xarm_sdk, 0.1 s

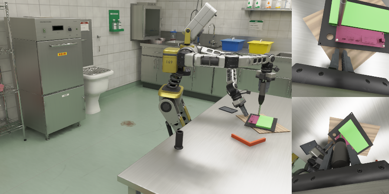R 571 -118 969, 0 0 -100, 75 -67 0, 37. L 491 -111 781, 54 -20 -82, -34 -94 0, 10. Base. Camera 254 -1911 1443, -25 92 -31, 96 27 2
right.set_servo_cartesian([571.3, -117.6, 969.4, -179.9, 0.1, 48.2])
right.set_gripper_position(289)
left.set_servo_cartesian([490.8, -110.8, 781.4, -179.9, -35.3, -20.1])
left.set_gripper_position(74)
base.move(0.0, 0.0, 0.0)

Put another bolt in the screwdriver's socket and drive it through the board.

right.set_servo_cartesian([572.0, -116.9, 968.4, -179.9, 0.0, 48.2])
right.set_gripper_position(213)
left.set_servo_cartesian([489.8, -110.3, 779.7, -179.9, -35.0, -20.1])
left.set_gripper_position(75)
